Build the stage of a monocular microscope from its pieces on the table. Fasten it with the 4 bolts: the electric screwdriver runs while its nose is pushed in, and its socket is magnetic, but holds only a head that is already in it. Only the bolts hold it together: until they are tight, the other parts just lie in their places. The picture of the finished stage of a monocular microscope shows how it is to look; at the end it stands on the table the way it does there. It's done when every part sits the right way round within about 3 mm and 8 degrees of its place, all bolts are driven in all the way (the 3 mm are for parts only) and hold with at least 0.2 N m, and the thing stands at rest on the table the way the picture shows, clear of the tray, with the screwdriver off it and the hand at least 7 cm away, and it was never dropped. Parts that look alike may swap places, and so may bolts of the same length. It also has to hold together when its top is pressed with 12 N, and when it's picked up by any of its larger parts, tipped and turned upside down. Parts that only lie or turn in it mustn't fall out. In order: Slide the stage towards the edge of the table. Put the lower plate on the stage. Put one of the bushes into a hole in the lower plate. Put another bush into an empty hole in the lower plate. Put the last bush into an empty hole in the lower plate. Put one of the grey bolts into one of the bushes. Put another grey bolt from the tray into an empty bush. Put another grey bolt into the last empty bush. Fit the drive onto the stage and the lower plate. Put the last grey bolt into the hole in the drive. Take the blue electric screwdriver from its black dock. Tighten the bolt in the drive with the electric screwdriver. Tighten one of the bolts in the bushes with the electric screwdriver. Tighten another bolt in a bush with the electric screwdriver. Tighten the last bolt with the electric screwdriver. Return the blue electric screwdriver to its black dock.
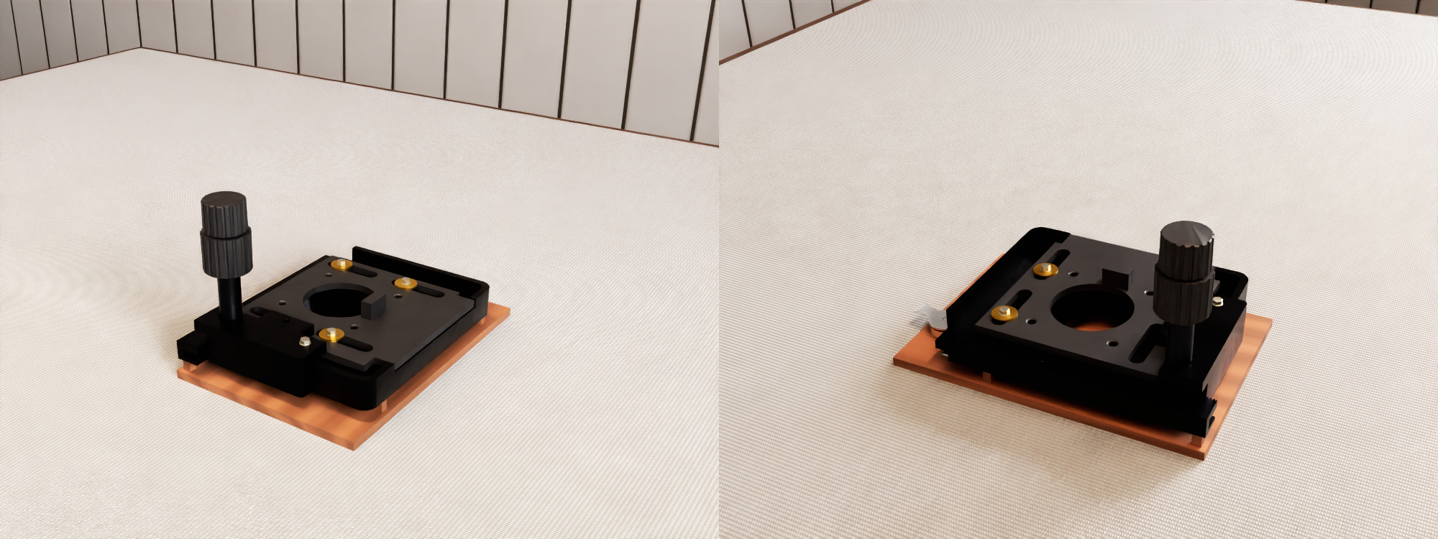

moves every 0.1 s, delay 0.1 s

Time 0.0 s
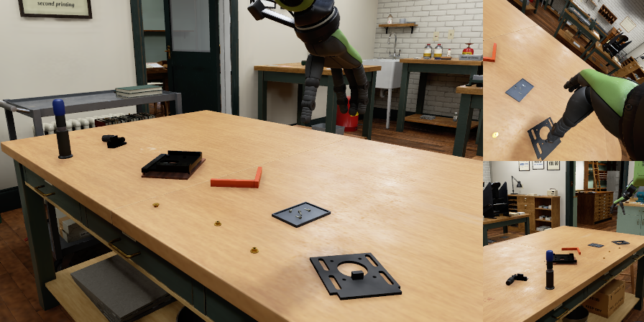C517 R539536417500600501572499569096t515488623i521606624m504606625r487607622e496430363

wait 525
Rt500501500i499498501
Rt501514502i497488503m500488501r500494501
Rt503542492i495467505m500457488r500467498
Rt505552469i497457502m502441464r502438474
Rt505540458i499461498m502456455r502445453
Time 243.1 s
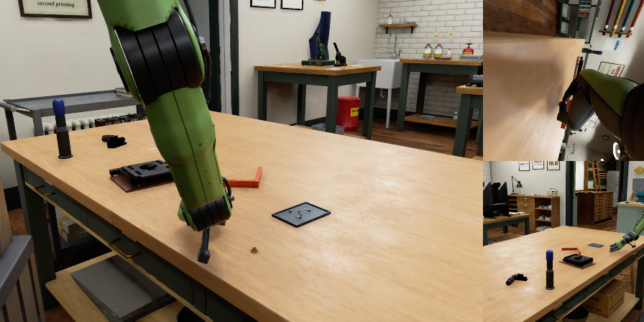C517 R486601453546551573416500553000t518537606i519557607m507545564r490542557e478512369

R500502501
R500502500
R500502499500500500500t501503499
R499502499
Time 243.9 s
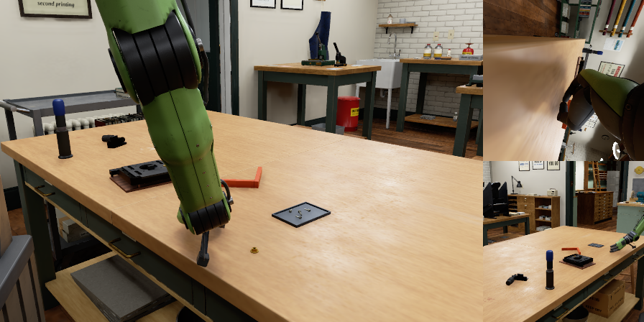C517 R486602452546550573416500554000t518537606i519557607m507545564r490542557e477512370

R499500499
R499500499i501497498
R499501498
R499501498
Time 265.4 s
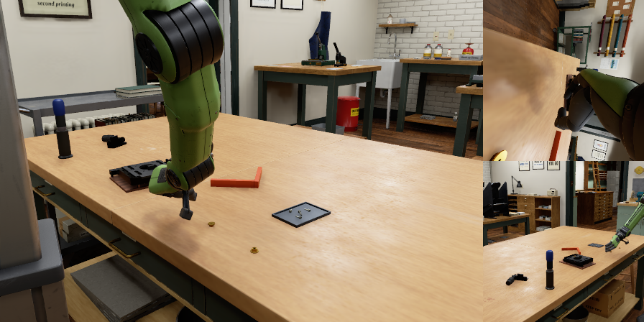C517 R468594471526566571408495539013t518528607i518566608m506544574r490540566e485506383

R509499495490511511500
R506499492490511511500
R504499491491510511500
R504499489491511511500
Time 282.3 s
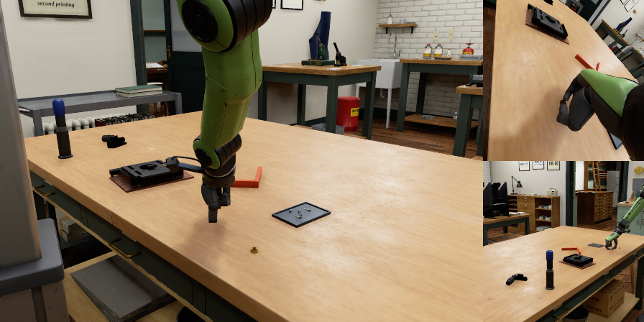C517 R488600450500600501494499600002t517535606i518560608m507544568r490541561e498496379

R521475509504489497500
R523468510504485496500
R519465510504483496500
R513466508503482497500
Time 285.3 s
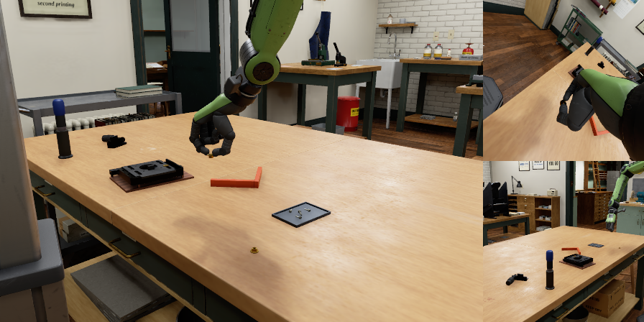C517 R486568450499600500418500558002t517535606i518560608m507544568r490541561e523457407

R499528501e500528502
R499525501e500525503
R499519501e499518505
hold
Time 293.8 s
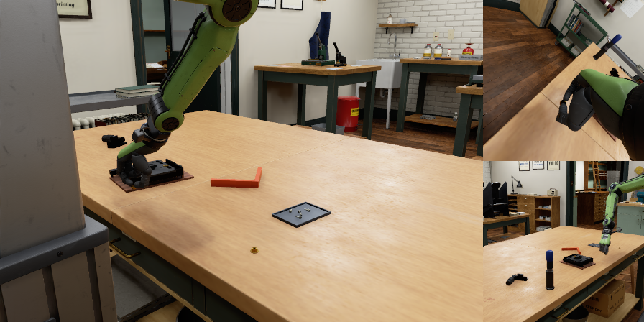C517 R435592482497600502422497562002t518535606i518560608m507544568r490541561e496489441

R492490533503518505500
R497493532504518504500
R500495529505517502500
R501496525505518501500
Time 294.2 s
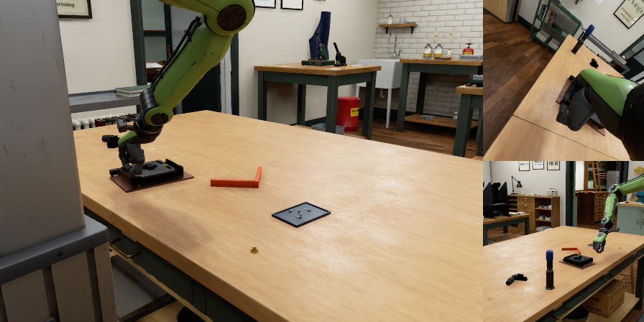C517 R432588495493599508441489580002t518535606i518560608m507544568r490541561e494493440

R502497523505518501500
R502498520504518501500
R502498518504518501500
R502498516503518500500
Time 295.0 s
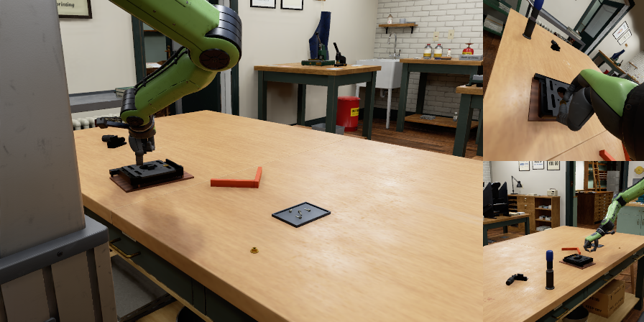C517 R435586511499598520494480598002t518535606i518560608m507544568r490541561e489510435

R499499506500519501500
R499499504499519501500
R498499502498518501500t499502499
R496499500498518501500
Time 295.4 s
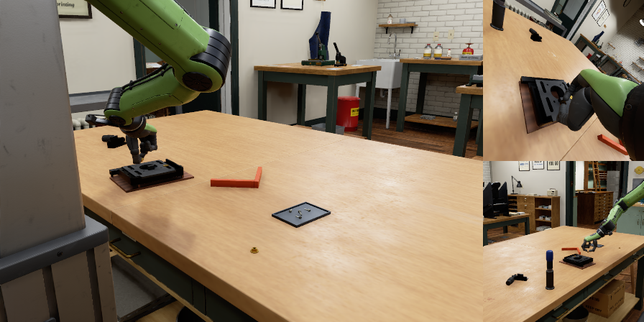C517 R435586512502598518521482596002t518535606i518560608m507544568r490541561e482519433

R495499499497518501500
R494500497496518501500
R492500495496518501500
R490500495495518502500
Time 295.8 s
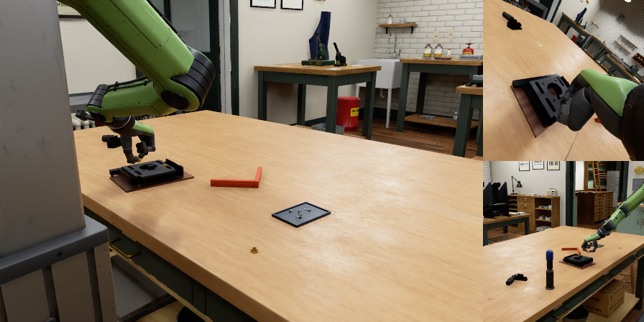C517 R432586511504599512547488588002t517535606i518560608m507544568r490541561e473527433

R488500496494517502500
R487501498494517502500
R488504502494517502500
R496510514495514502500
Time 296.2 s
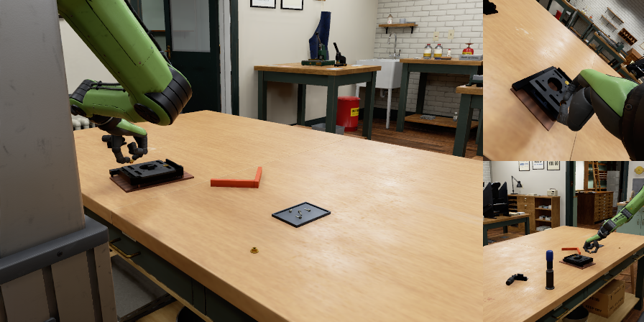C517 R428587509503600503565496576002t517535606i518560608m507544568r490541561e460533436

R505515525498509501500t501502499
R509515523
R509512514501499500500
R506507505501497500500
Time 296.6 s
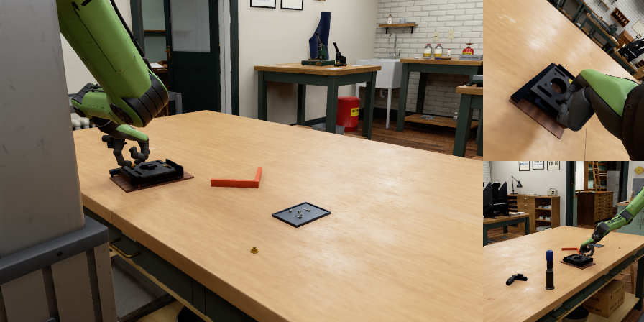C517 R429593517501600499573500568002t518535606i518560608m507544568r490541561e453533440

R503504501
hold
hold
hold
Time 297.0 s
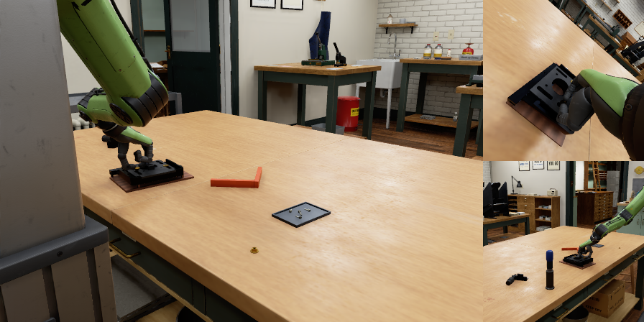C517 R430595518501600500572500570002t518535606i518560608m507544568r490541561e453533440

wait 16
Rt500502499
hold
hold
hold
hold
hold
hold
hold
hold
hold
hold
R499500500500499500500
R499501500499496499500
R498503499497495498500
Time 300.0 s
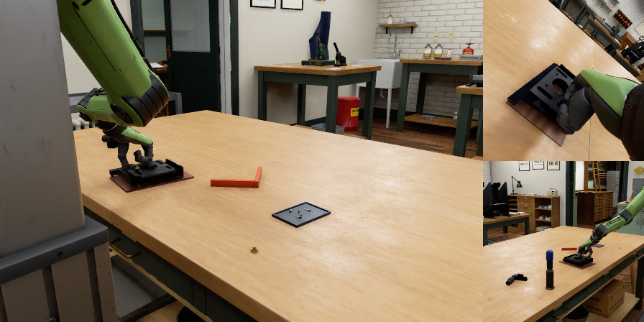C517 R430594518501600500571499571002t518535606i518560608m507544568r490541561e453533440

hold
hold
hold
hold
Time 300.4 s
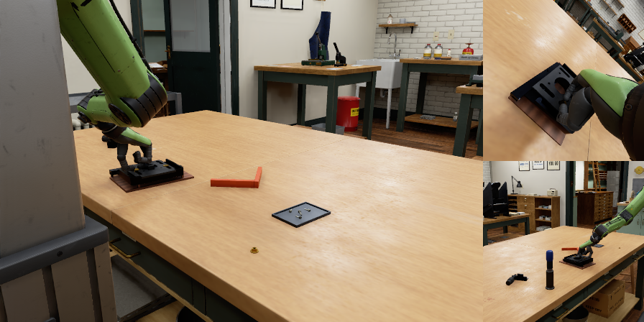C517 R429595518502600497568500573002t518535606i518560608m507544568r490541561e453533440

hold
R500500500500499500500
hold
hold
R500499500
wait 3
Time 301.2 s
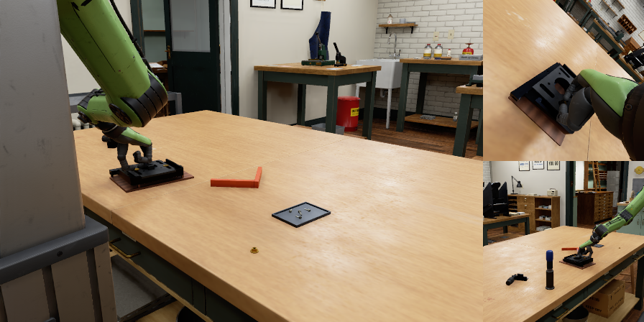C517 R429595518503600498568500574002t518535606i518560608m507544568r490541561e453533440

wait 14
R500501500
R500502499
R499502499
hold
R500502500
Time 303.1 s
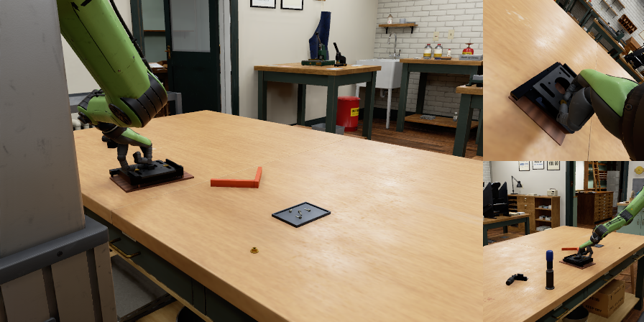C517 R429596518502600497568500574001t518536605i518561608m507544568r490541561e453533440

hold
Rt500501500
R500501500
hold
hold
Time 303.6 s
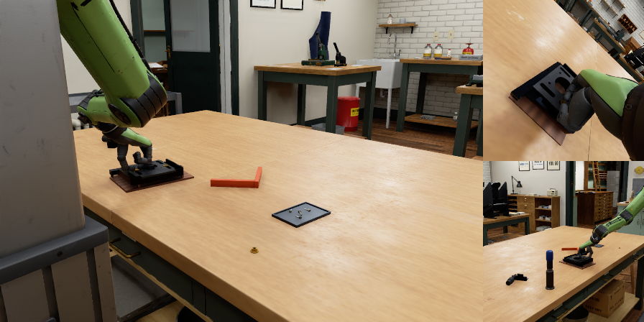C517 R429596518502600497568500574001t517536605i518561608m507544568r490541561e453533440

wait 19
Rt500500501
hold
hold
hold
hold
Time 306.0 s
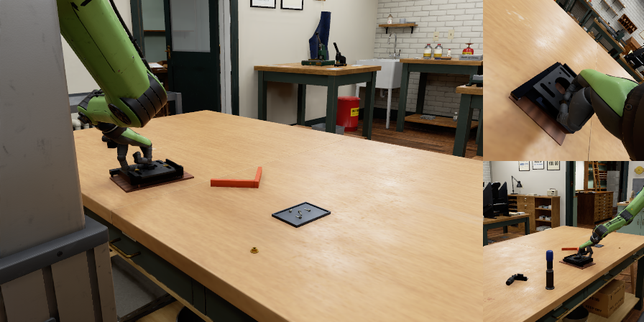C517 R429596518502600497568500574001t517536605i518560608m507544568r490541561e453533440

hold
hold
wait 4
Ri500499500
Rt500499500i500501500
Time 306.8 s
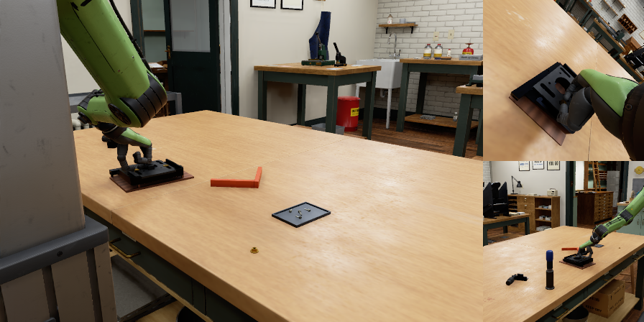C517 R429596518502600497568500574001t517536605i518560608m507544568r490541561e453533440

Rt500497501i500503500
Rt500496500i500503500
Rt500497501
Rt500497500m500500503r500499502
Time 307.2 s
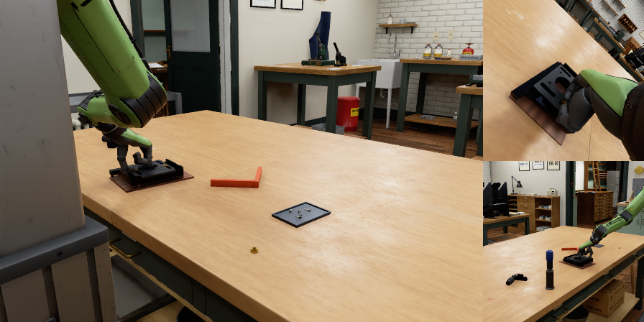C517 R429596518502600497568501574006t517533606i518563608m507544568r490541561e453533440

Rm500500504r500499504
Rt500497500i499502500m500500504r500499504
Rm500500503r500500503
hold
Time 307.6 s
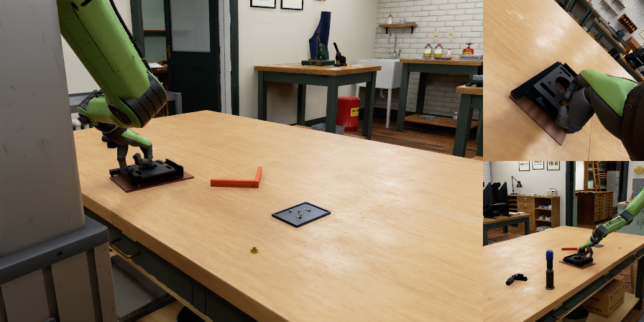C517 R429596518502600497568500574010t517529606i517565608m507544573r490540565e453533440

Rt500499500
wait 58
R500498500501501500500
R500494500502503501500
R499493499503503501500t500505500i500495500
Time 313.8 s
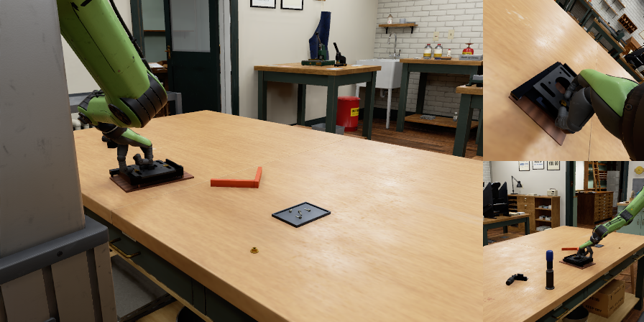C517 R429595518502600498568500573011t517529606i517566608m507544574r490540566e453533440

R496496497501501501500
R495499496500500501500i500495500
Ri501495500
Ri500495500
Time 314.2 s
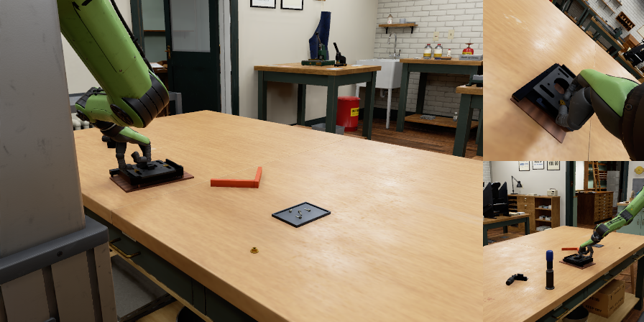C517 R428594517500600500570500572003t517534606i518560608m507544574r490540566e454533439

R500501500t500501501
R500502500t500502500
R499503500t500503500i500499500
R499503500t500500499i500498499
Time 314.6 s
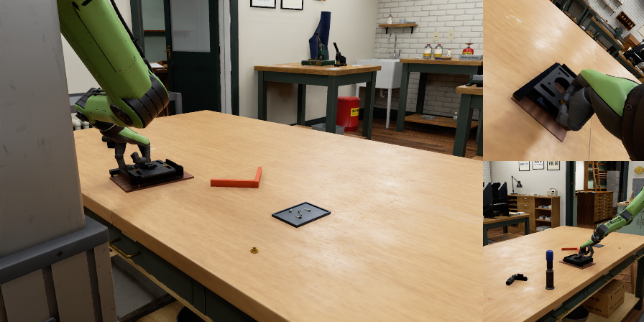C517 R428595517500600500570500572000t517535607i518557608m507544574r490540566e453533439

R500503499500500500500t501502499i501496498m500500499r500500499
Rt501504498i501494497m500500497r500500497
R500502499500499500500t501505498
R499502500t500501501i500503501m500500502r500500502
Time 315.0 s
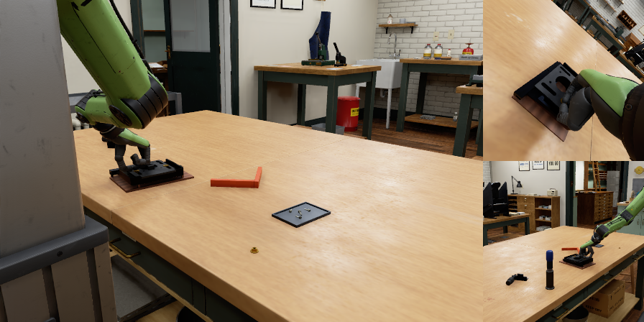C517 R428596517500600500569501572000t518538605i519552606m507544572r490540564e453534439

Ri499505502m500500502r500500503
Ri499504502
Rm499500501
hold
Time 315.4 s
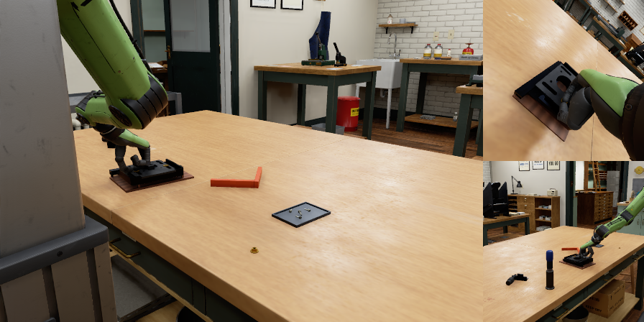C517 R428596517499600499569501573000t518538606i519556608m507544573r490540566e453534439

hold
hold
hold
hold
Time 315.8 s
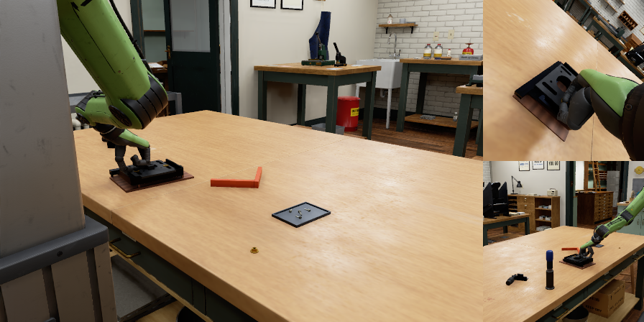C517 R428596517499600499569501573000t518538606i519556608m506544574r490540566e453534439

R500499500
R500497500
R501494500500501499500t499495500i499505500
R506492499501503498500t500490502i499510500
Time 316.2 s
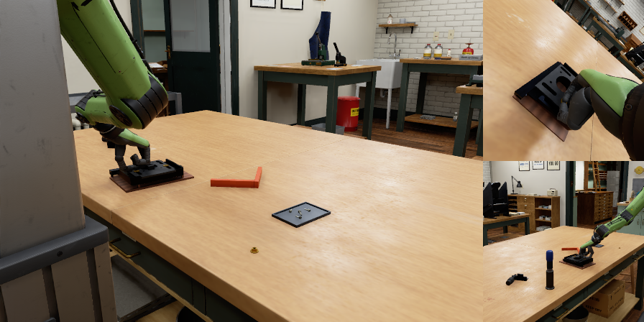C517 R428594517500600500570500572000t518536606i518558608m506544574r490540566e453533439

R510491499502503498500
R508494499t500494501
R503497499500501499500t500498499
hold
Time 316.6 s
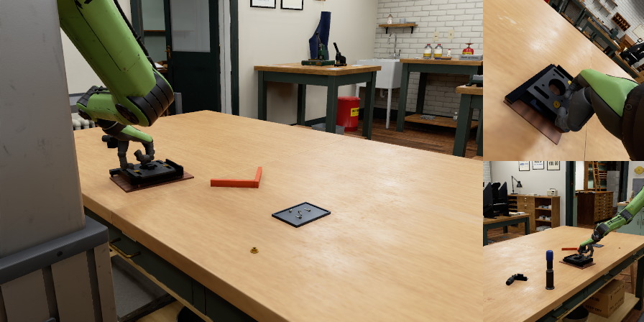C517 R431592516502600501571498570011t518528608i518566608m506544574r490540566e456532439

R499500500t500500499
hold
hold
hold
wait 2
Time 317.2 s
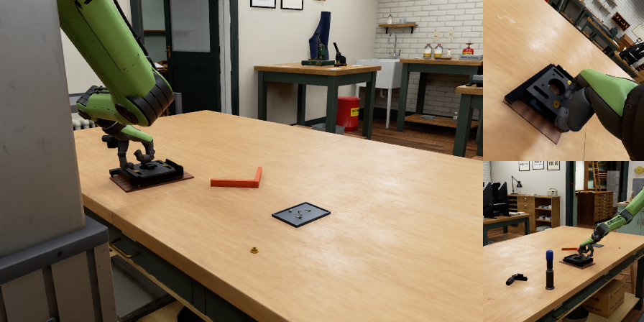C517 R431592516502600501571498570012t518528607i518566608m506544574r490540566e456532439

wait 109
R500498500
R500496500
R500493500500501499500
R500491499500502499500
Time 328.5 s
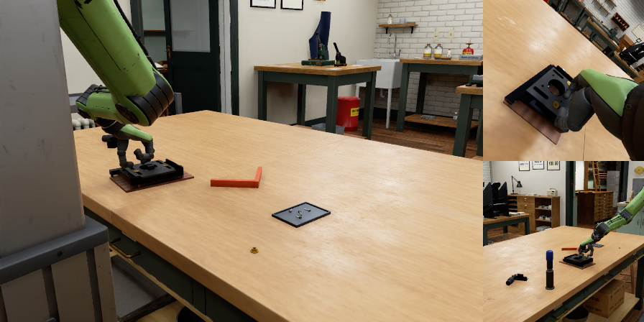C517 R431591516503600501572497570012t518528607i518566608m506544574r490540566e456532439

R500491500t500499500
R500493500501501500500
R500495500
hold
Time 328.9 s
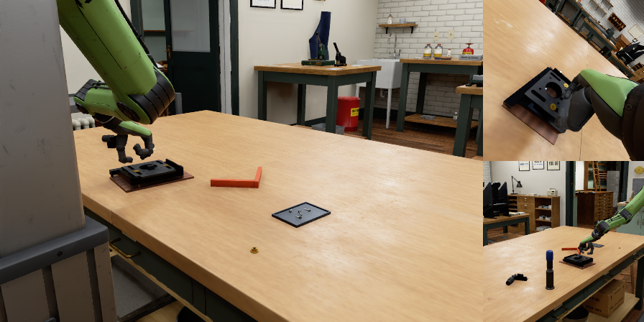C517 R431588516503600502573496568012t518528607i518566608m506544574r490540566e456531440

R500500500
hold
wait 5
R502500499500501499500 B495500494
R508501499500502499500 B486500482
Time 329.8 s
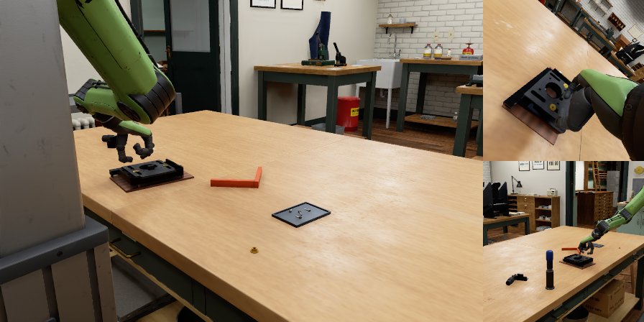C517 R431588516504600502573496568012t518527607i518566608m506544574r490540566e457531439

R519502497501504498500 B474501466
R529503495502506497500 B463502452
R533503493503506496500 B454502441
R529503493503506496500 B447503434
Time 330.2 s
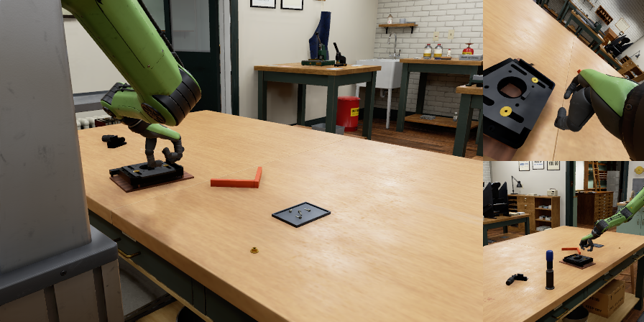C517 R466589503508600502584492554012t518527607i518566608m506544574r490540566e483530421

R521503493502505497500 B443504428
R516502493501504497500 B442504426
R510501495 B443504429
R501500499 B447503434
